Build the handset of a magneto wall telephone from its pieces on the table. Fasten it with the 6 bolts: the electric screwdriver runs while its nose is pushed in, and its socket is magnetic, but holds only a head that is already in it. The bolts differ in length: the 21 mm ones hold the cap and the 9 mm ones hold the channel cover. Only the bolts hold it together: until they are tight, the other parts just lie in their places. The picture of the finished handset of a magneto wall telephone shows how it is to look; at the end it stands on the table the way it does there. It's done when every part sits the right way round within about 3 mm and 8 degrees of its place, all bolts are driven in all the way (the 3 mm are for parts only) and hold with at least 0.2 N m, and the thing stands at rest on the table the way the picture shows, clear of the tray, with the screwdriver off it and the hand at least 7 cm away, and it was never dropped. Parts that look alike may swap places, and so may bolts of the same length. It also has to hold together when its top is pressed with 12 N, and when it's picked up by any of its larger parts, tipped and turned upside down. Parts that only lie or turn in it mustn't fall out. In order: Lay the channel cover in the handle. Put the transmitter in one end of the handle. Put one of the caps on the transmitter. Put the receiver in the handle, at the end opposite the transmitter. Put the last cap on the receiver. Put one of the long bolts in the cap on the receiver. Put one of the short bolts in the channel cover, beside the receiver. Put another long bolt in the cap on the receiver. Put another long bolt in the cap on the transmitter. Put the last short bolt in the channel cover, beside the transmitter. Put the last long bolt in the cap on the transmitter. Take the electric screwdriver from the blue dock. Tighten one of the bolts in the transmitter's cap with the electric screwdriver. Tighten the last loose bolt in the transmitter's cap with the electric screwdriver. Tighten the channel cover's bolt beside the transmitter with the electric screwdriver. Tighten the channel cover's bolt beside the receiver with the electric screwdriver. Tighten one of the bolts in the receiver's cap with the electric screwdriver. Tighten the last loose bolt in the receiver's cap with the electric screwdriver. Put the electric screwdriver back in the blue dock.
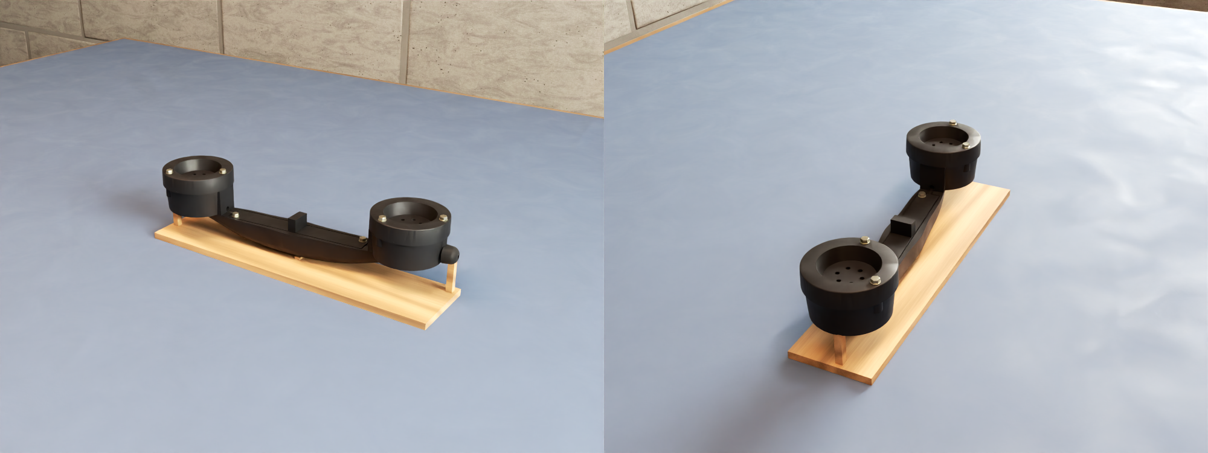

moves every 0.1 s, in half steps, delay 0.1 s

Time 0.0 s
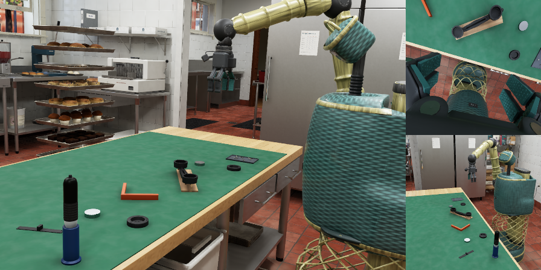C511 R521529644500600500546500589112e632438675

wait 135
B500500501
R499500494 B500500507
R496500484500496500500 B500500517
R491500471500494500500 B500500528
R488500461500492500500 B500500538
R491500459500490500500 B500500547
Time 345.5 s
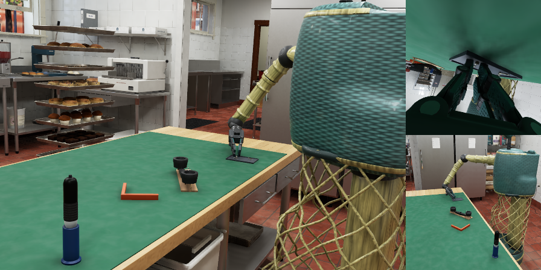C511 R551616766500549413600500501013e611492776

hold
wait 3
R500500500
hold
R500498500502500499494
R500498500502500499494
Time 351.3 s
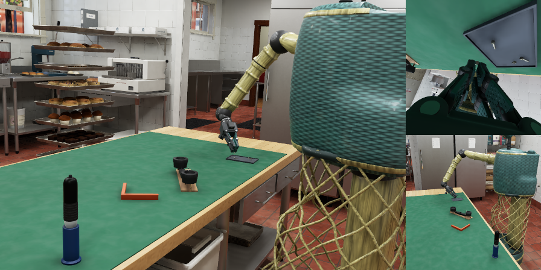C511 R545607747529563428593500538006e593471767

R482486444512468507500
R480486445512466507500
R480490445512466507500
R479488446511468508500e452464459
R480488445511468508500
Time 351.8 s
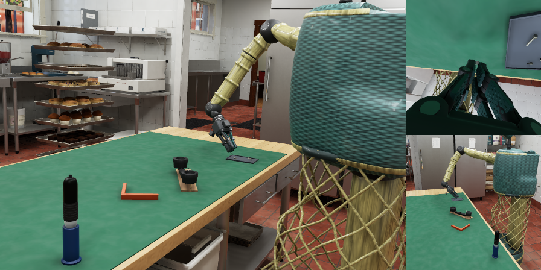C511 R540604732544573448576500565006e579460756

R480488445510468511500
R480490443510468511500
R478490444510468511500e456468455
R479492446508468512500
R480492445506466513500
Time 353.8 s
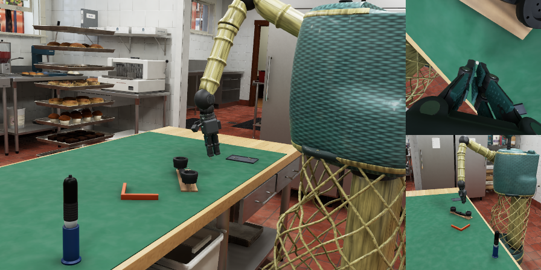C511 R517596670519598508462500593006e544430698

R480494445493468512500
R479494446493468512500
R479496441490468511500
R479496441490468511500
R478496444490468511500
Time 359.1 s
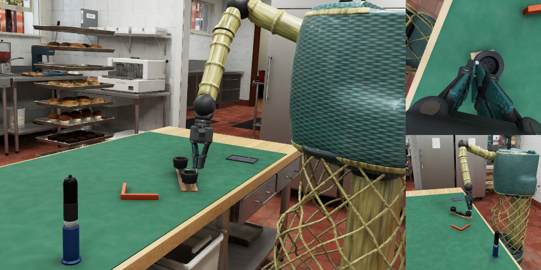C511 R503600631495598483404500529006e538442697

hold
hold
hold
hold
hold
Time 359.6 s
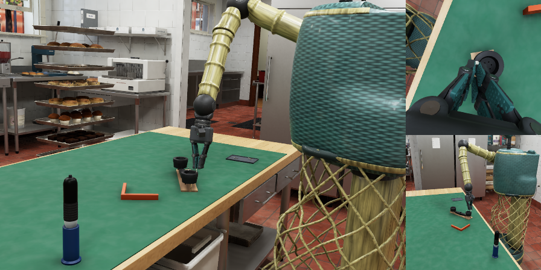C511 R503600631495598483404500529006e538441697

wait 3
R499502498
R498502496
R498502496498498501500
R499502498496498502500
R501500502493500503500
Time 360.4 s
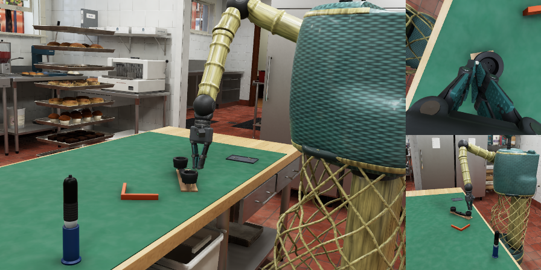C511 R503600631495598482404500528006e538442698

R501502502488502503500
R502504504485500505500
R502506504485500505500
R502506504487500504500
R501504502490500503500
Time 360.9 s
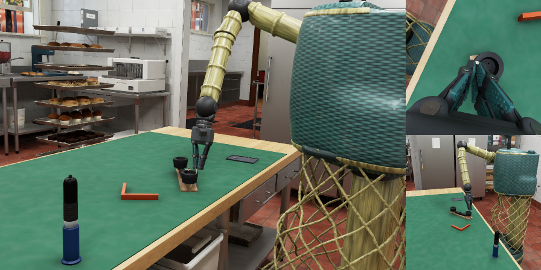C511 R503601631491595471404500529006e540446706

R500502500494500501500
R500502500496500502500
R500502500
hold
hold
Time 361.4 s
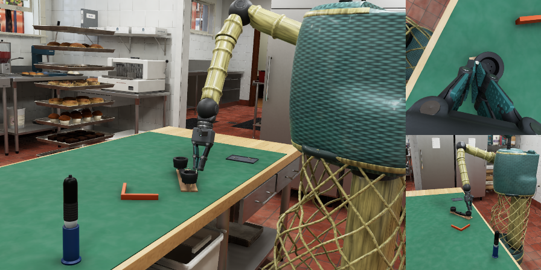C511 R503602632490594467404500528006e541447709

hold
hold
hold
R500500500500500500514
R500500500500500500508
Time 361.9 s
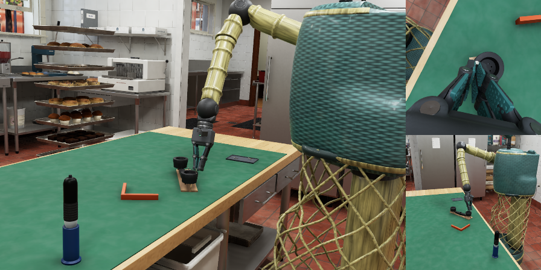C511 R503602632490594467404500528006e541447709

hold
hold
R500498500
R500496500
R500490500500500500505
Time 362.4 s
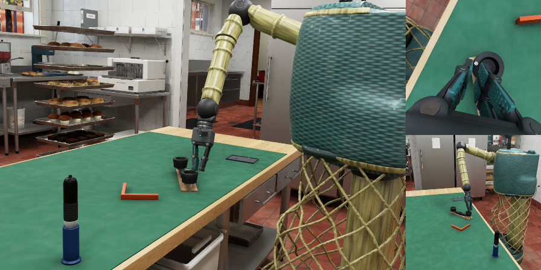C511 R503602632490594467404500529014e541447709

R500480500
R502472499500500500512
R502468499
R500468500500500500505
R500474500
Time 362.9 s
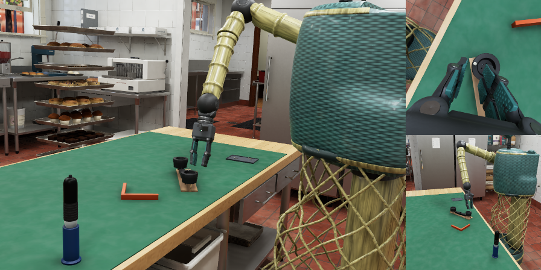C511 R503595632490594467404500529038e545443712

R500484500e511500519
hold
R499498498
hold
hold
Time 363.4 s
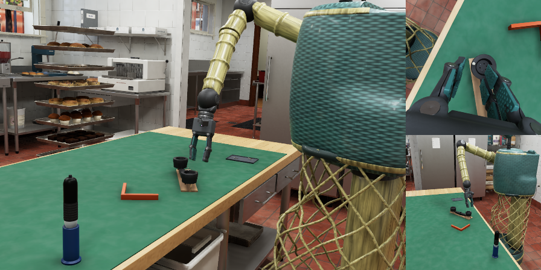C511 R503592632490594467404500529040e546443715

hold
hold
hold
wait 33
R502500508504502498500
R504500518505508497500
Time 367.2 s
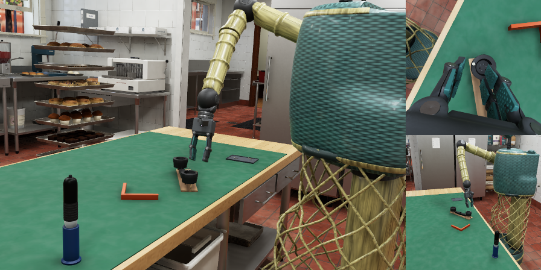C511 R503592632490594467404500529040e546442714

R511500532511514495500
R516500548517522494500
R521502559521526492500
R521502563522528490500
R521502567521528488500e502472468
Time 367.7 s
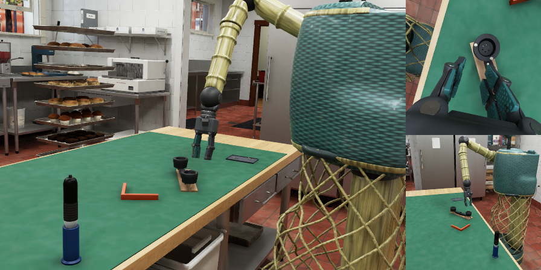C511 R507592644491598482411500546040e545428699

R522502569520528486500
R524502568520530486500
R523504567519530484500
R522506565518528482500e502506514
R524508568518528482500e502510519
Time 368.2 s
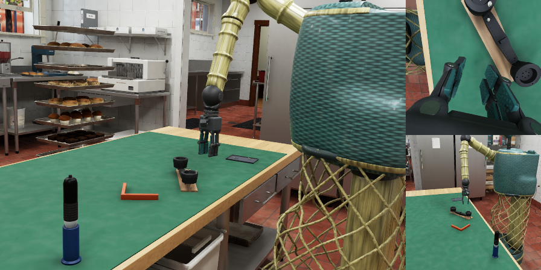C511 R513593663501600501427500569040e547426698

R526508568516528481500
R525508566516528481500
R525508566515530480500
R524508564514530478500
R524508564512528479500e504528536
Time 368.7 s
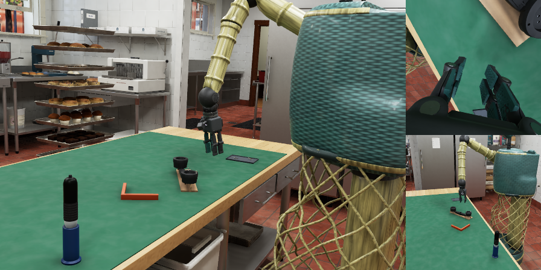C511 R520595681521597512449500586040e547430705

R522510565512528479500
R524510564509528478500
R523512562508528476500
R521512563507528477500e505540542
R523512562507528477500
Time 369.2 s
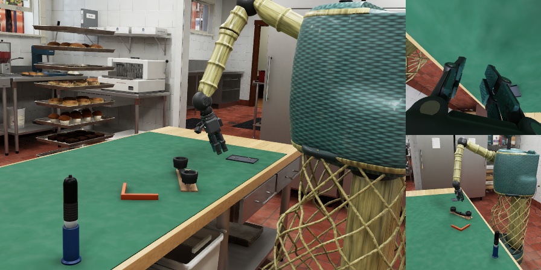C511 R526598699544589511474500597040e549439717

R523510562505528478500
R524510559504528476500
R523512562502528477500e514548547
R524512564500528478500
R523512567500530476500
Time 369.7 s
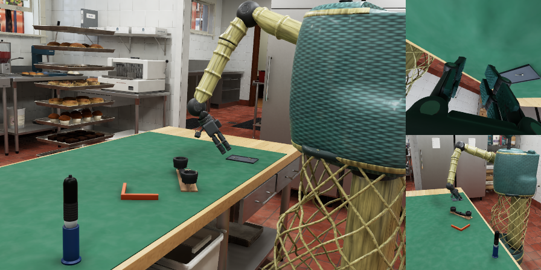C511 R533601716564577499501500600040e552452729

R521508563498530477500
R520510561498528477500
R520512559496528478500e519562544
R522514560493528477500
R525516561491528477500
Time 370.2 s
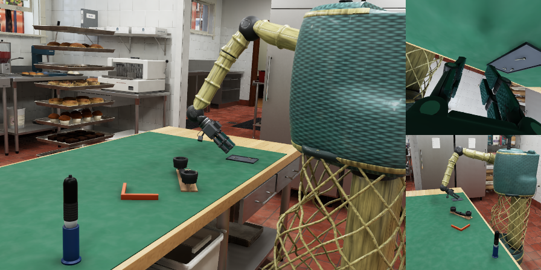C511 R538604734576561476529500596040e557467741

R524518559491528477500
R521518559491528477500
R520518559491526480500
R520520557489526481500
R518516547490522485500
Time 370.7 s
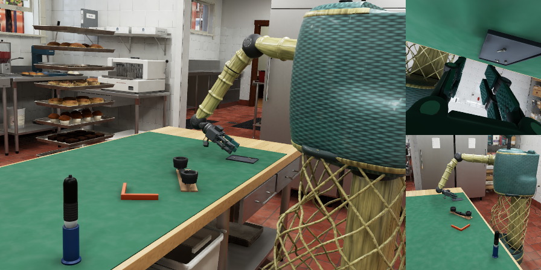C511 R544608750577542451554500584040e564488750

R513512532493516490500
R506504517496508495500
R504502505498502496500
R500498500
R499500498
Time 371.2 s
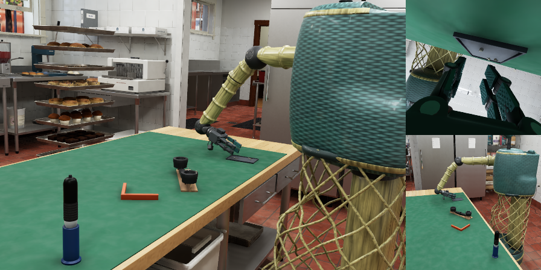C511 R547611757574534441562500578040e566495752

hold
hold
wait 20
R499500498500500500494
R500502500
R500506500500500500488
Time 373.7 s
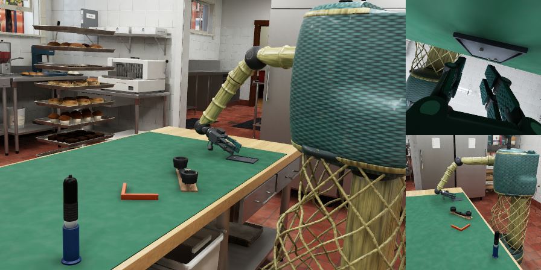C511 R547611757574534442562500579033e566496752

R502508499
R501508497500500500492
R502510499
R500510500e506510504
R500510500501500502496
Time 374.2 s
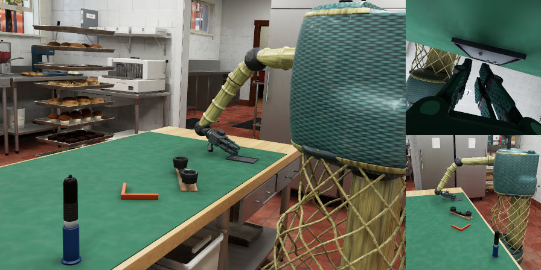C511 R547613757574534442562500579017e566498752

R500508500
R500506500500500500500
R501510497
R502508499
R500506500
